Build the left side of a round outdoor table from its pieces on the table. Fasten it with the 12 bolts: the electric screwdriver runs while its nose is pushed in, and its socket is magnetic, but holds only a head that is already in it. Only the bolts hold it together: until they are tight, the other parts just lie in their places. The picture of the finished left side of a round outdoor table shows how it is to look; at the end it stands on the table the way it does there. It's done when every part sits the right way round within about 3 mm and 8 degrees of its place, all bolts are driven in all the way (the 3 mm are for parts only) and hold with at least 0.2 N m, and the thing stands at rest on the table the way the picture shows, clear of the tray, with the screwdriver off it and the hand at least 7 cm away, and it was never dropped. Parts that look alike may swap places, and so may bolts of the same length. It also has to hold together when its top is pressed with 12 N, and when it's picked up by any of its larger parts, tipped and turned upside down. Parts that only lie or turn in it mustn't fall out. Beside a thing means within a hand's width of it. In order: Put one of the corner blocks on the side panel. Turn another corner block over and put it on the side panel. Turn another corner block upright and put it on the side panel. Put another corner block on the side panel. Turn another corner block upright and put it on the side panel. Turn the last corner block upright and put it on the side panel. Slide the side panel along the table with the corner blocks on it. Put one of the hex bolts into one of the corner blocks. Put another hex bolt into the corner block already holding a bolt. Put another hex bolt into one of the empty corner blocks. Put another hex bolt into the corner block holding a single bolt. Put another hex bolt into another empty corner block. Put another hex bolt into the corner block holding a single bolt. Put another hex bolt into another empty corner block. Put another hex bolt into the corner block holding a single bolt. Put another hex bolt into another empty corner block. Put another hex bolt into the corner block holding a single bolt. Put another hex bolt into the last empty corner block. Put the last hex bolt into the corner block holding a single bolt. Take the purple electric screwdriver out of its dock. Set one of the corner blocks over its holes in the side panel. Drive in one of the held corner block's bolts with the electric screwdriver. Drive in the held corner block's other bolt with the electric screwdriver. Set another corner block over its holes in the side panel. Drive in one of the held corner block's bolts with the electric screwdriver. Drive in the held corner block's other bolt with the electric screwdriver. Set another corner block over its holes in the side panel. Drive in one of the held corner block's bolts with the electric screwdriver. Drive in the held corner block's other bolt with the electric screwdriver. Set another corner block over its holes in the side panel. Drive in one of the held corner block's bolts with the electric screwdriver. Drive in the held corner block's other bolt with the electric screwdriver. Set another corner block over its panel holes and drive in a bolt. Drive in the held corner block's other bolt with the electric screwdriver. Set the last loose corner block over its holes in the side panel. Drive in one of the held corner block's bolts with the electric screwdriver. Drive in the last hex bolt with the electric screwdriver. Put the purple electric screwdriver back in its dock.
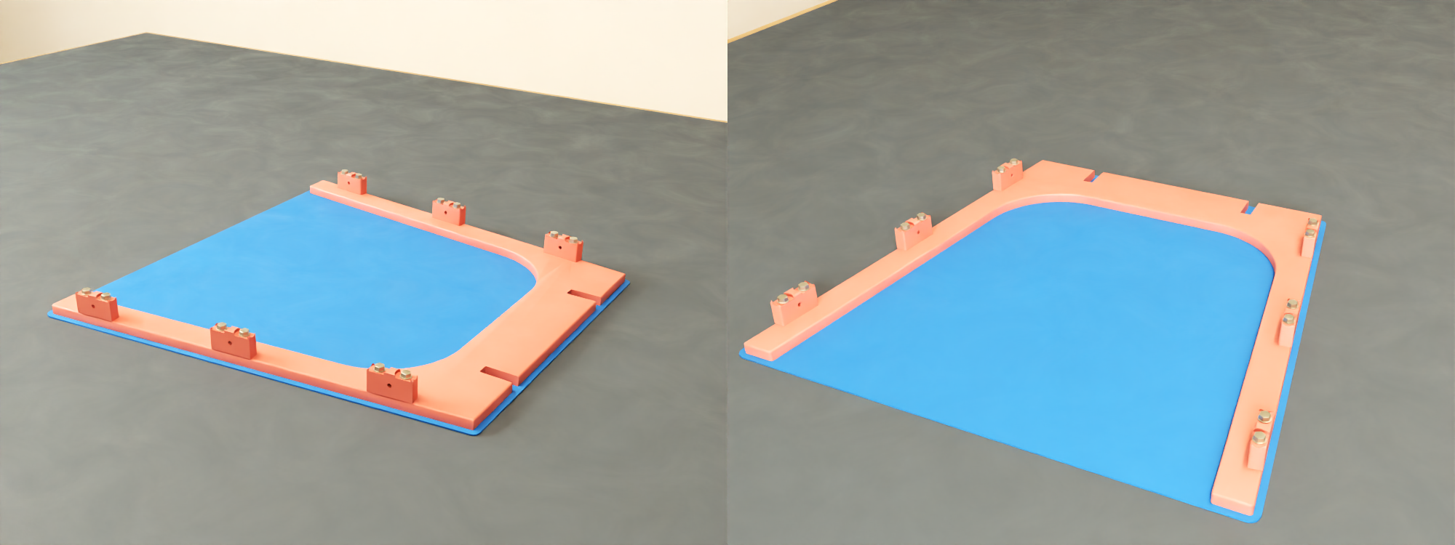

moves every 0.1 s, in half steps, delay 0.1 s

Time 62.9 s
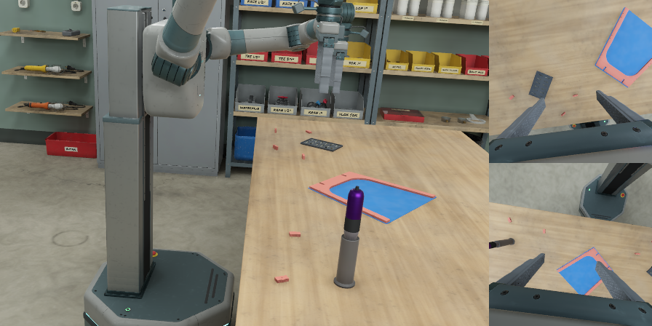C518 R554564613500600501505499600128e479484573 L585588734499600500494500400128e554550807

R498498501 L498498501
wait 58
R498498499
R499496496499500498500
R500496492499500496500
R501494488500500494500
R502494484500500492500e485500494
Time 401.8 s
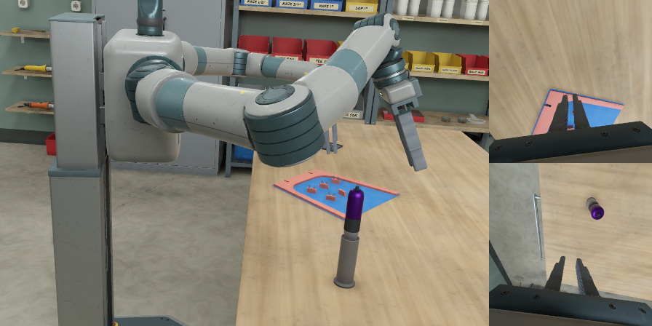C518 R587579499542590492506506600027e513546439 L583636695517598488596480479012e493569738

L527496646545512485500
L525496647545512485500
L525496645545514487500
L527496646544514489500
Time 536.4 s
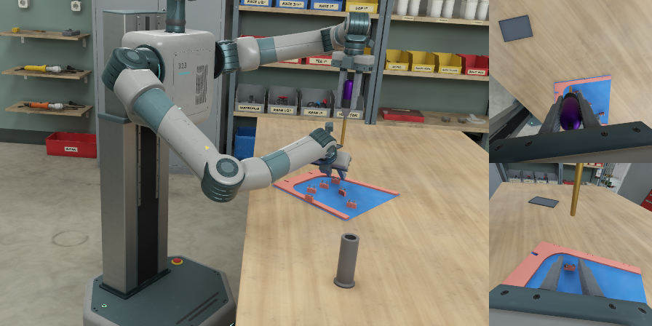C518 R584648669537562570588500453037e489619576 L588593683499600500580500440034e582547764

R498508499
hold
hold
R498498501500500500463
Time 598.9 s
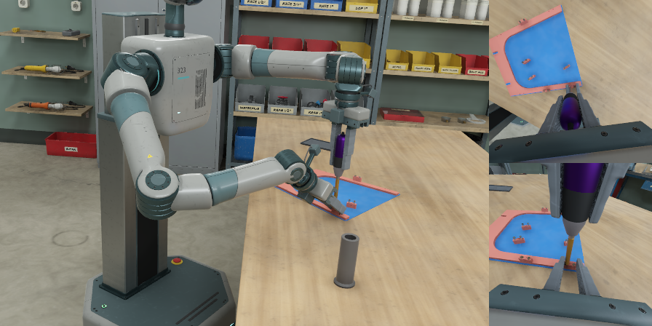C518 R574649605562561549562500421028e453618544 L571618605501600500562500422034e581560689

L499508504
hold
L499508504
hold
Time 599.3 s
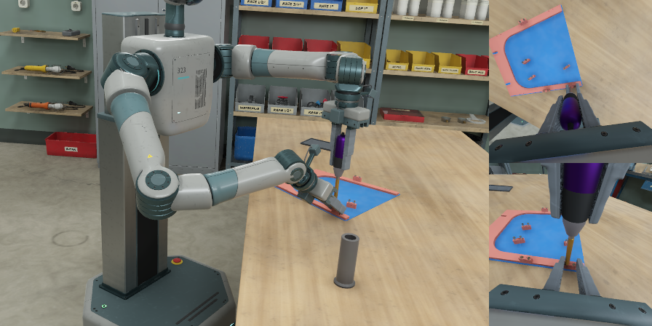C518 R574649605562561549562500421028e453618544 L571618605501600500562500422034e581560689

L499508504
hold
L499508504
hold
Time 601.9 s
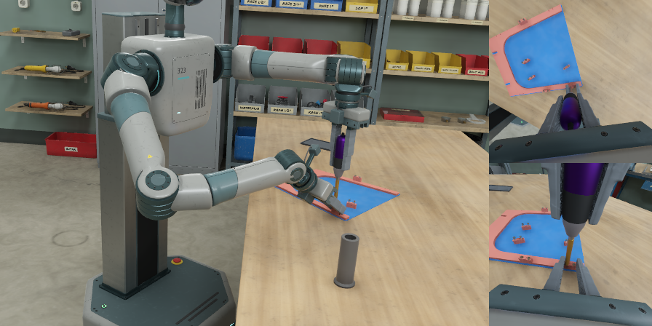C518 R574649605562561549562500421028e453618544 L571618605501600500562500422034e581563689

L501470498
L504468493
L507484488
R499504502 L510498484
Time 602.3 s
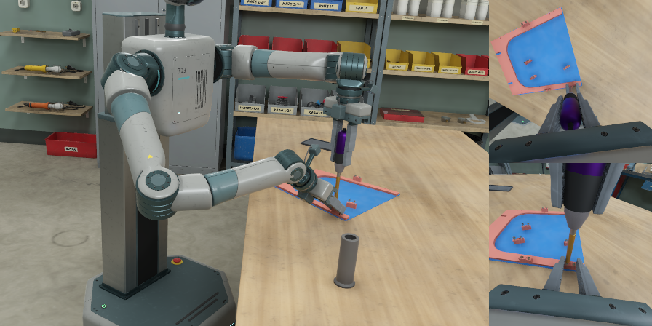C518 R574649605562561549562500421028e453618544 L572614605500600501562500422034e580560688

L510510486
L506518491
L503518497
R498502501 L500514500
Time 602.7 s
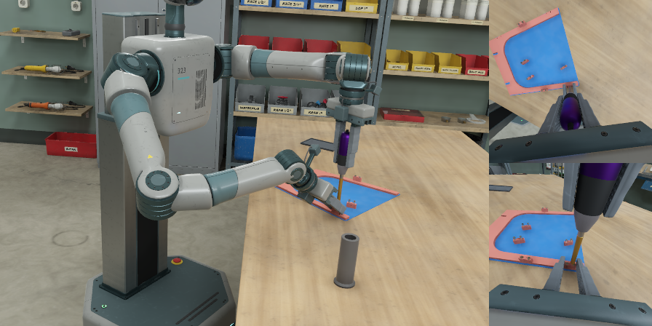C518 R574649605562561549562500421028e453618544 L573616602500600501562500422034e579561686

L499510502
L499508504
L499510504
L499510504
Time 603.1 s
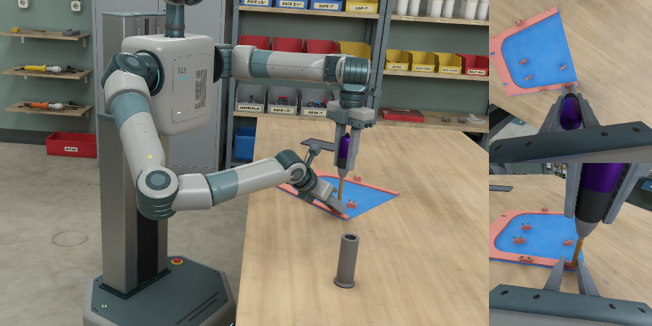C518 R574649605562561549562500421028e453618544 L574617602501600501562500422034e579562686

L498512501
L498512501
L497510503
L497510503
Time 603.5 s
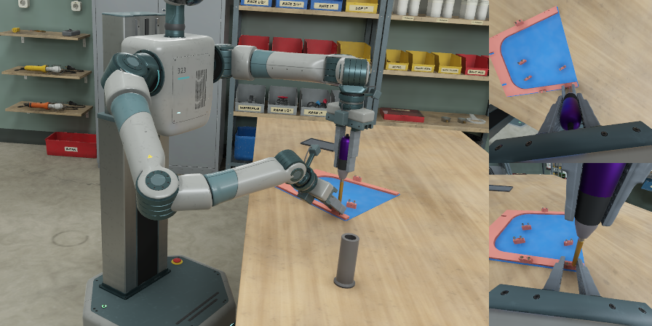C518 R574649605562561549562500421028e453618544 L574618602501600501562500422034e579562686

hold
L498510501
hold
hold
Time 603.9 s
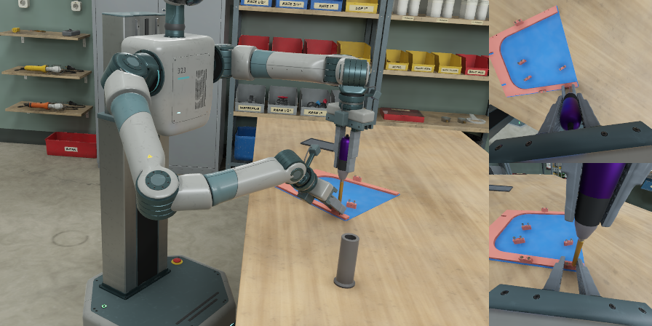C518 R574649605562561549562500421028e453618544 L574618602501600500562500422034e579562686

hold
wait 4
L497504503
L497500503
L497490503
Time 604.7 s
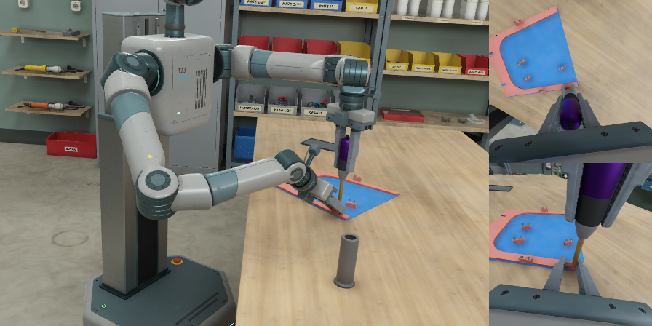C518 R574649605562561549562500421028e453618544 L574618602501600501562500422034e579562686

L498478501
L498460501
L498436501
L497418503e493442496
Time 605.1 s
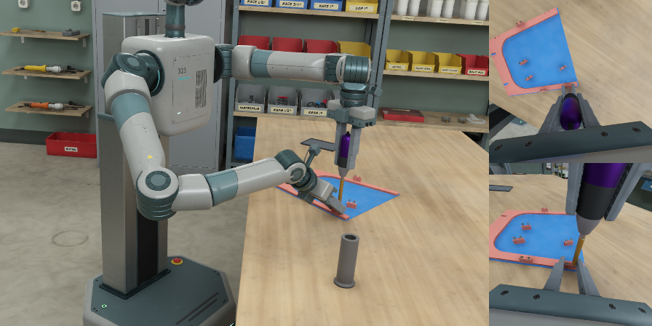C518 R574649605562561549562500421028e453618544 L574615602501600501562500422034e579561686

R499504502 L497410503e488426497
L499418504
L498432501
L499456502
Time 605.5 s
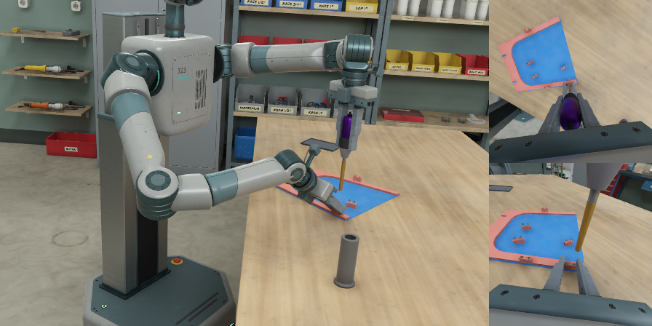C518 R574649605562561549562500421028e453618544 L573601602501600501562500422034e578550686

R499504502500500500514 L499476502
R499504502500500500511
R499502502
hold
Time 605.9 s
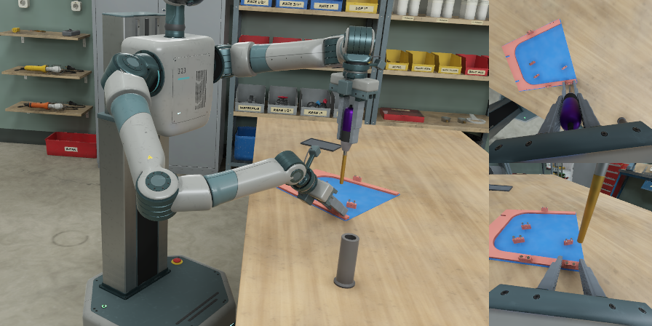C518 R574650605562561549562500421039e453619544 L574598602501600501562500422034e577547685

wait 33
R498494501 L503496511
R494488500 L512494524500498500500
R492478498 L524492548500494500500e517488544
R489468495 L537490570500492500500e525476569
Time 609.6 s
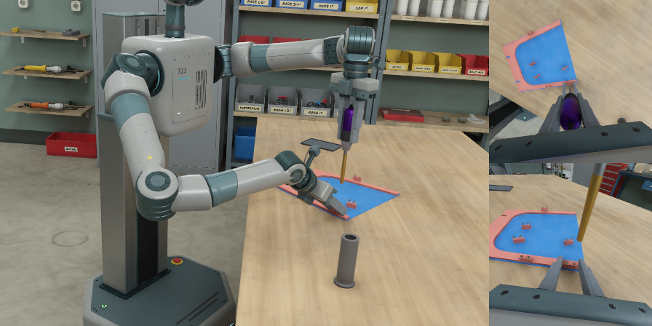C518 R574649605562561549562500421039e452618544 L574598603501600501562500422034e577547686

R491460495500498500500 L548488593500490500500
R494456500500494500505 L557488611499488502500
R505462514498486501500 L563488620499486502500
R519470528498476501497 L566486623500486500500
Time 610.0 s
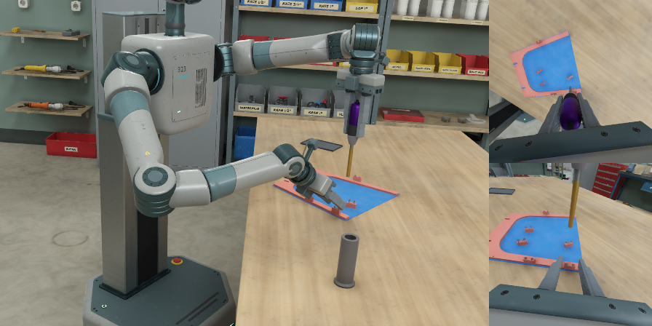C518 R573644604562561549563500422044e452615542 L581596617501600501566500425034e582544700

R536482545498466501500 L566486623500486500500e520500613
R549490557499458502500 L566486625502486501500
R553496564500456500500 L566486625502486501500
R553498564500456500500 L566488625502484501500
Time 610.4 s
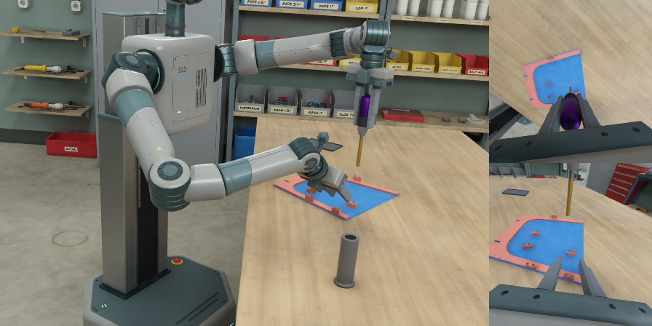C518 R577641609552562558575500434041e462612545 L593595637501600500572500431034e586544720

R543504555501462498500 L561488620500486500500
R534508544501470498500 L557488611500486500500
R519512528501480498500 L546488591500490500500
R510512515 L533490569502492501500
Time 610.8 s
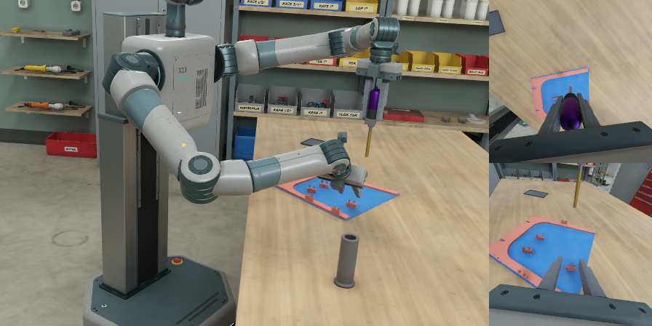C518 R586642619537562569588500453041e478611555 L604594657500600500578500437034e587546738

R503510505500496500500 L520492543
L509494521
hold
hold
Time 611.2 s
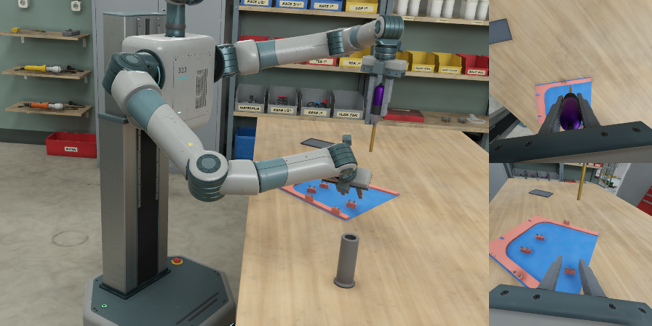C518 R587643621534562571590500457041e481611558 L609593666499600501580501440034e586546745

hold
hold
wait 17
R498500499
R499504498500502500500
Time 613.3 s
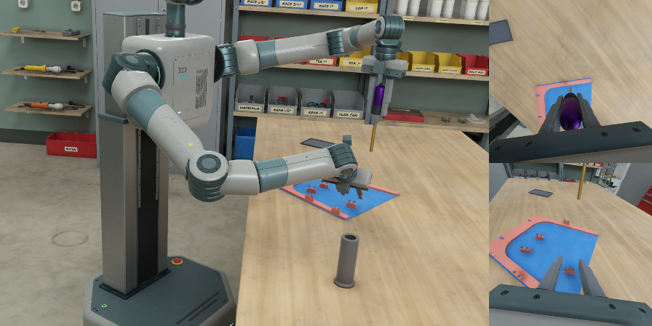C518 R587644621534562571590500457041e481611558 L609593666500600501580501440034e586546745

R499512498500504500496
R499518496501506498500
R499524496501508498500
R499526498
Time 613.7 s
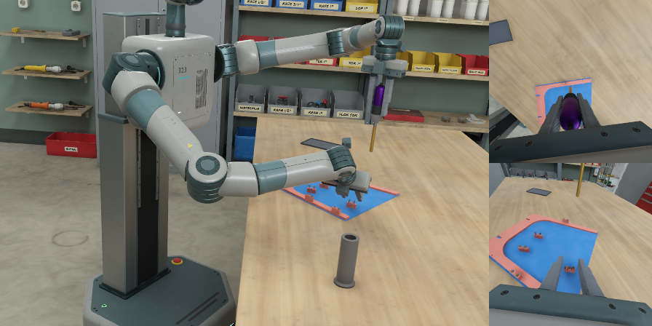C518 R588646620536562570589500455037e480612558 L609593666500600501580501440034e586546745

R496524499
R498518499500502500500
R498512499
hold
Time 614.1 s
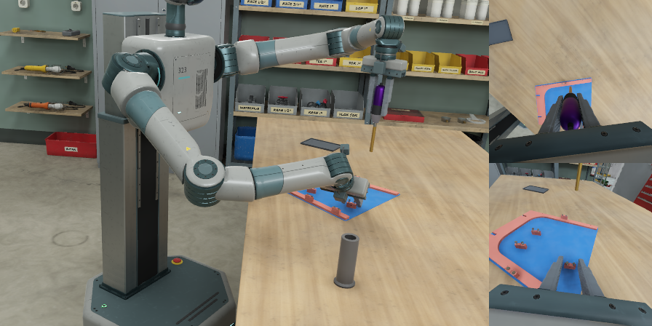C518 R588650620537561570588500453037e479615558 L609593666500600501580501440034e586546745

hold
R496498499500500500463
hold
hold
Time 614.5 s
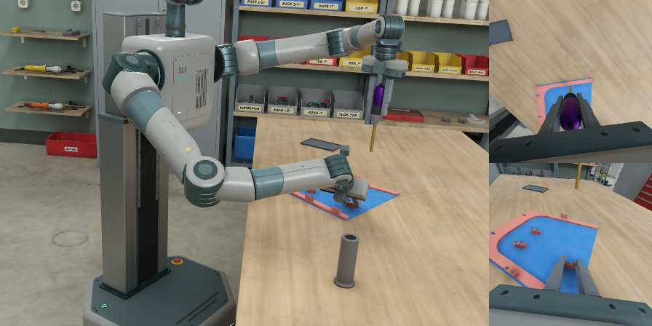C518 R588651620537562569588500453028e479615558 L609593666500600501580501440034e586546745

hold
hold
hold
hold
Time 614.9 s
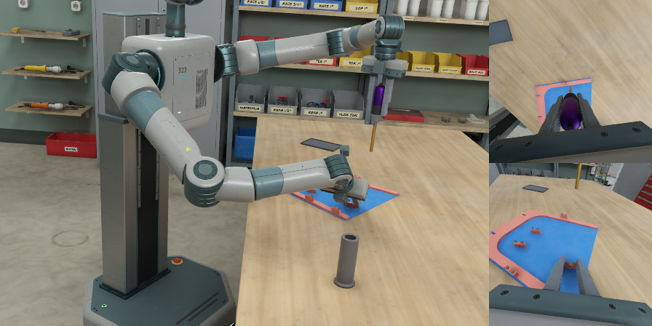C518 R588651620537562569588500453028e479615558 L609593666500600501580501440034e586546745

hold
hold
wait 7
R498494499
R498490501
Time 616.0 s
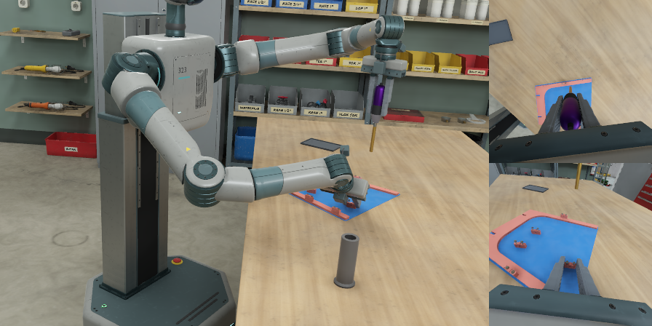C518 R588651620537562569588500453028e479615558 L609593666500600501580501440034e586546745

R498480501
R498468499
R505458505
R515452514500502500500
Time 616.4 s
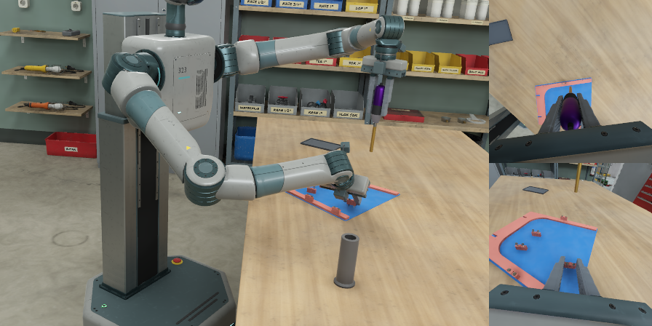C518 R588648620537562569588500453028e479614558 L609593666500600501580501440034e586546745

R532456535500504500500
R550464553500506500500
R566476569500508500500
R579488583500510500500
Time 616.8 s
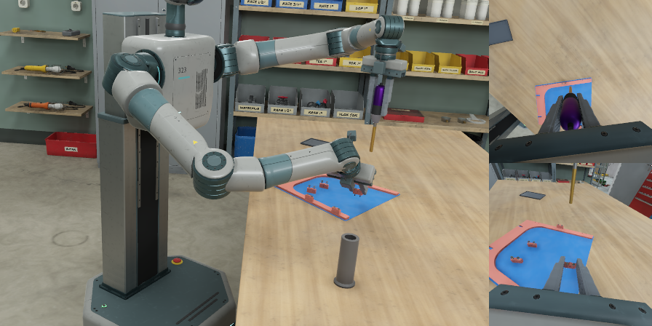C518 R594641626538562569587500451028e484610560 L609593666500600501580501440034e586546745

R588494590499512498500
R591496593499512498500
R589498592499512498500
R590498590501512498500
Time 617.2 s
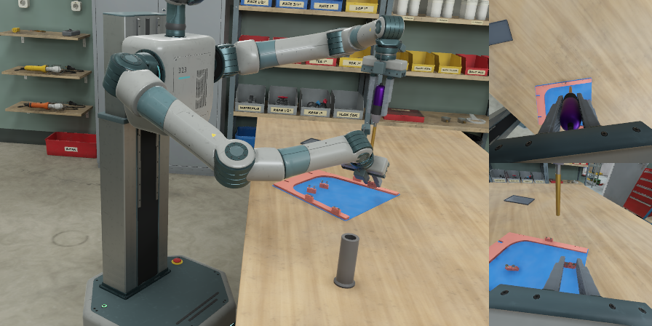C518 R609640641542562566584500446028e496607572 L609593666500600501580501440034e586546745

R580502581501512498500
R568504570500510500500
R549506550498508499500
R531506533499506498500
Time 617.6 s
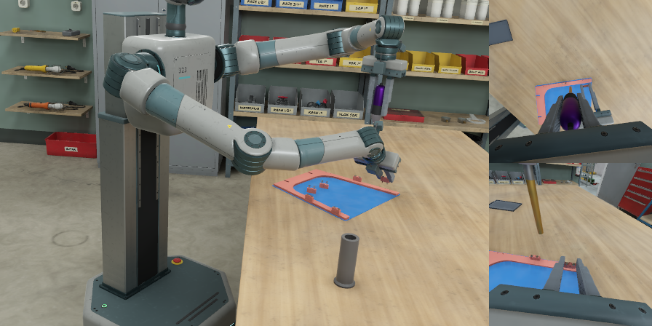C518 R622641655546562564581501442028e507604588 L609593666500600501580501440034e586546745

R514504516
R505502505
hold
hold
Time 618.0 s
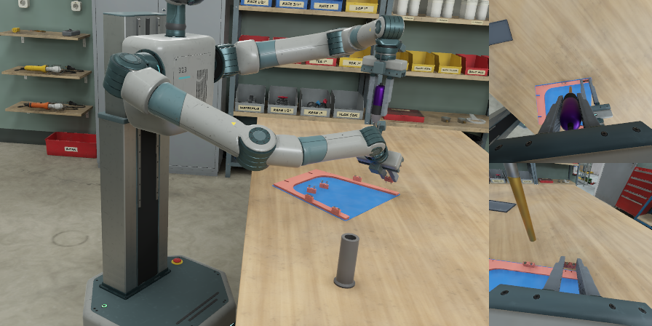C518 R625642657548562563580500440028e510603594 L609593666500600501580501440034e586546745

hold
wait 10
R496502501 L505498495
R496506501 L518502488499500498500
R496514501 L537508477e503500466
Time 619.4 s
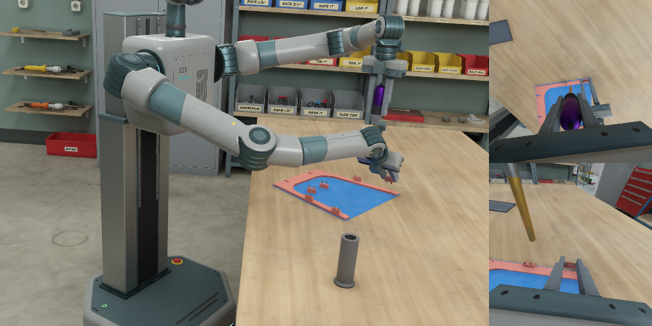C518 R625642658548562563580500440028e510603594 L609593666500600501580501440034e586546745

R496520499 L555514465
R496522499 L562522461
R496520499 L560528460
R496516499 L547538471
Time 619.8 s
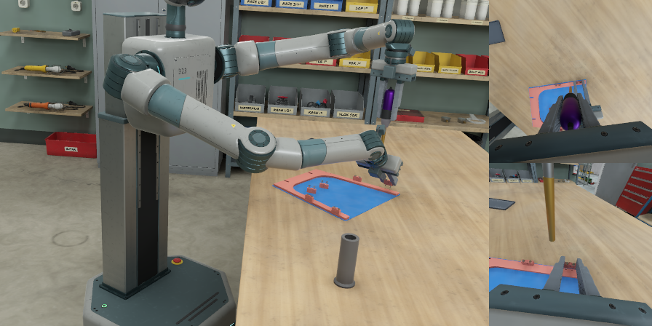C518 R625646658548561563580499440028e510605595 L618596662500600501580501440034e587547739

R496512499 L529546483
R496510499 L514552493
R496508501 L506552500501500498500
L501544502
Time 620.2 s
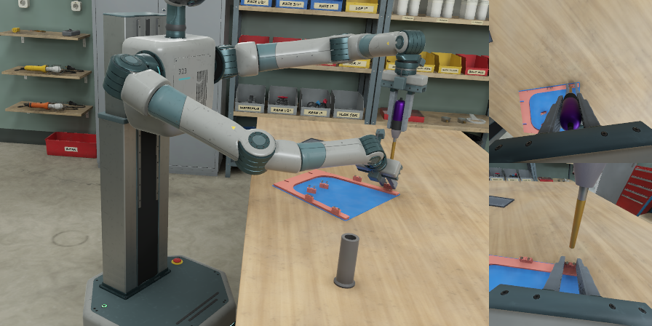C518 R625649658548561563580500440028e510606596 L624603658500600500580500440034e588550734

R496502499 L499532502
L498518501
hold
hold
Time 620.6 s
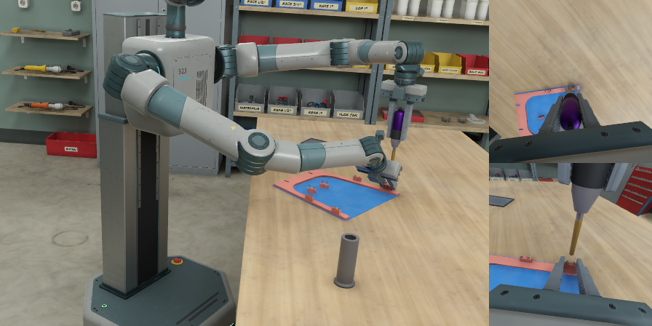C518 R625649658548561563580500440028e510607596 L625610658501600501580500440034e588554735

hold
hold
hold
hold
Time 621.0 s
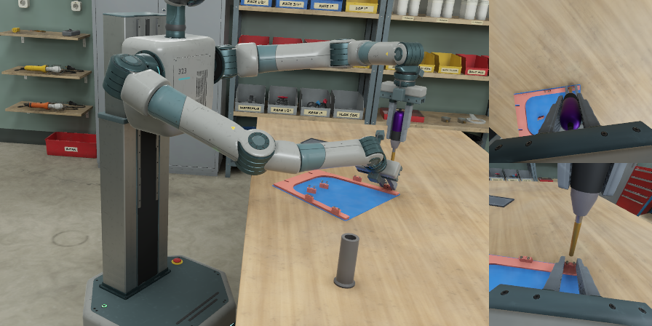C518 R625649658548561563580500440028e510607596 L625611658501600501580500440034e588554735

hold
hold
hold
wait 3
L496496499
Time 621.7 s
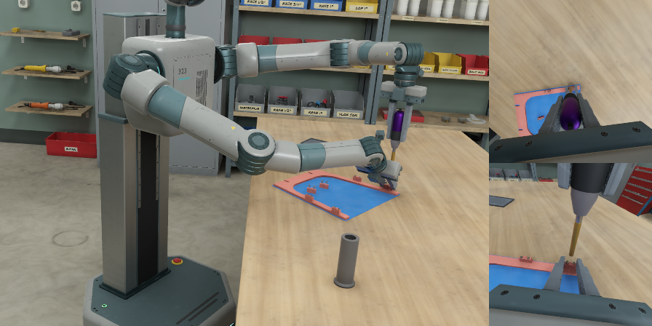C518 R625649658548561563580500440028e510607596 L625611658501600501580500440034e588554735

L493500496
L489502495
L485508494
L485510496
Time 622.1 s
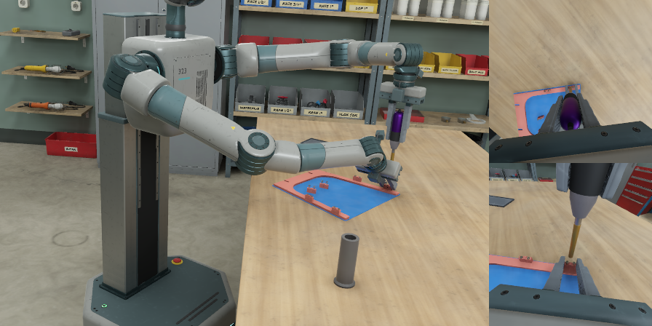C518 R625649658548561563580500440028e510607596 L624611658501600501580500440034e588554734

L486510498
L490506499
R496500499
hold
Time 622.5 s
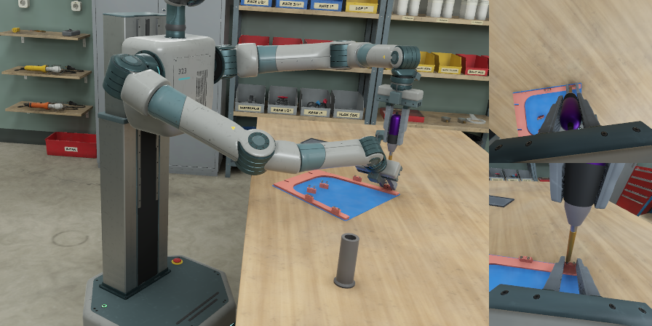C518 R625649658548561563580500440028e510607596 L622614657501600501580500440034e588555735

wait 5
L496500501
L498504501
L498506501
L498506499
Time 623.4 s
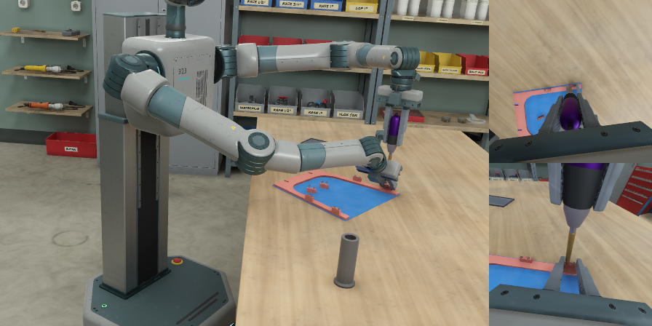C518 R625649658548561563580500440028e510606596 L622614657501600501580500440034e588556735

L496506499
L496506499
L496504499
L498506499
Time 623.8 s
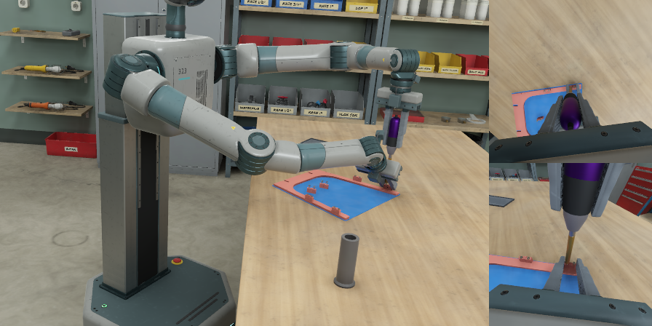C518 R625649658548561563580500440028e510606596 L622616657501600501580500440034e589557735

hold
R496500499499500502500 L498506499
L496506499
hold
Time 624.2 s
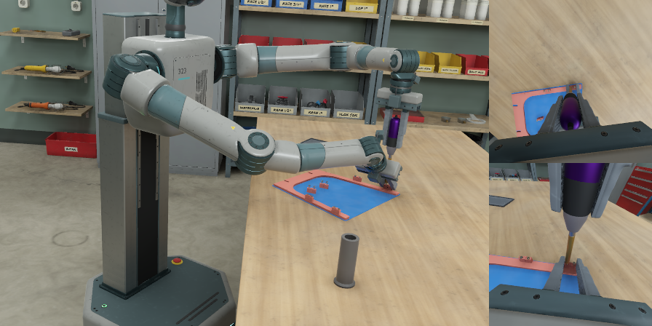C518 R625649658548561563580500440028e510606596 L622616658501600501580500440034e589557735

L496506499
L498506499
hold
L498506499
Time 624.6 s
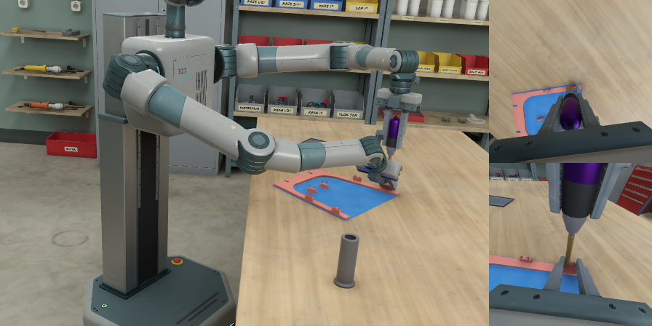C518 R625649658547562563580500440028e510606596 L622616657501600501580500440034e589557735

hold
L496508499
hold
hold
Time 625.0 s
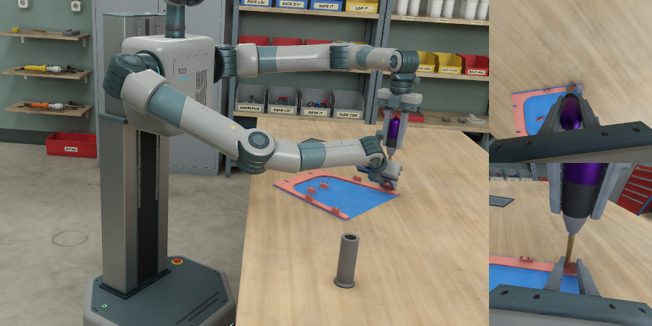C518 R625649658547562563580500440028e510606596 L622617657501600501580500440034e589557735

L498506499
hold
hold
L498508499
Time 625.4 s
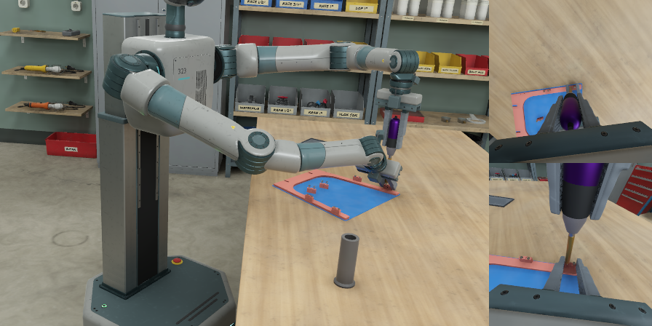C518 R625649658547562563580500440028e510606596 L622617657501600501580500440034e589557735

hold
hold
hold
hold
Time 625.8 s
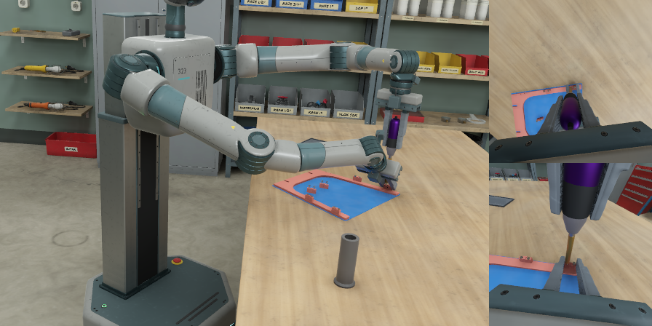C518 R625649658547562563580500440028e510606596 L622617657501600501580500440034e589557735

hold
hold
hold
hold
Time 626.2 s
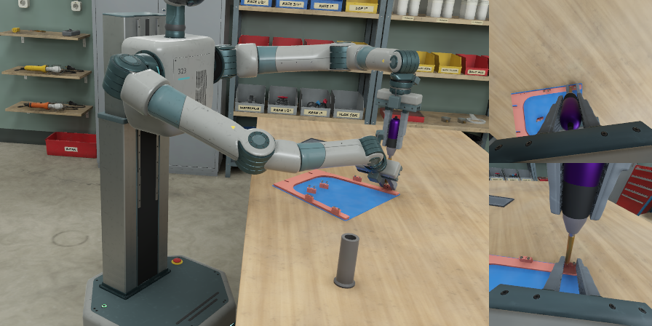C518 R625649658547562563580500440028e510606596 L622617657501600501580500440034e589557735

L496508499
hold
hold
hold
